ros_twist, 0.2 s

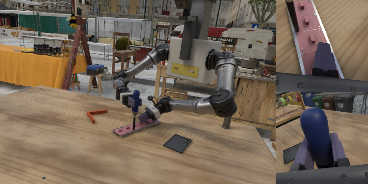R 564 39 170, 27 96 2, 96 -27 -1, 31. L 480 7 45, 79 -38 -48, -44 -90 0, 0. Base. Camera 1240 689 501, -69 -66 -28, -71 70 9

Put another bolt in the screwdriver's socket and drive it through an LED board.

right_twist: {linear: {x: 0.003, y: 0.001, z: 0.086}, angular: {x: 0.00, y: 0.00, z: 0.00}}
right_gripper: {position: 0.000}
left_twist: {linear: {x: 0.000, y: 0.000, z: 0.000}, angular: {x: 0.00, y: 0.00, z: 0.00}}
left_gripper: {position: 0.000}
cmd_vel: {linear: {x: 0.000, y: 0.000}, angular: {z: 0.00}}
